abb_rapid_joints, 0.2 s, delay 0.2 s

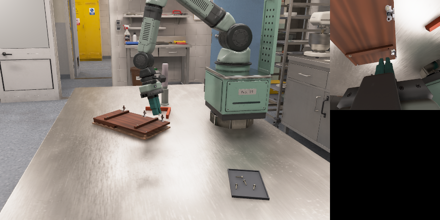R joints -1 48 1 120 30 27 20, 354 34 75, -21 23 -95, -73 -68 0, 6. Camera 513 1210 443, -16 -94 -29, -99 16 0
MoveAbsJ [-1.4,48.1,0.6,120.0,30.0,27.1,20.0], vmax, fine, tool0;
g_MoveTo 6.0;

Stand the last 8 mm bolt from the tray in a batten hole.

MoveAbsJ [5.6,53.8,-0.3,111.0,27.1,37.3,15.8], vmax, fine, tool0;
g_MoveTo 3.6;
